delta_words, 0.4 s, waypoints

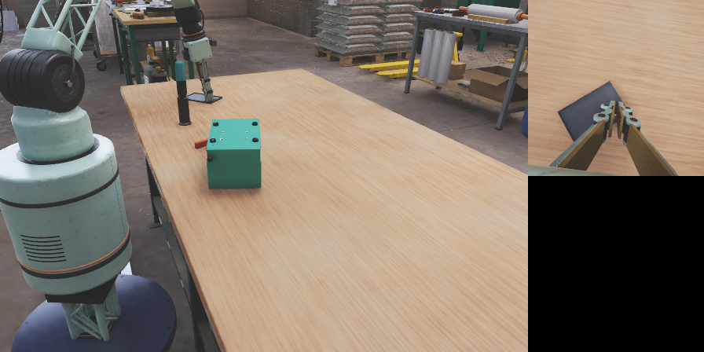R -233 510 1717, 17 98 8, 41 1 -91, 5. Base. Camera 538, 0 46 89, 100 0 0

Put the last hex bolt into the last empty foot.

R right 5 up 29 near 14 cw 1 tipright 1 open 1
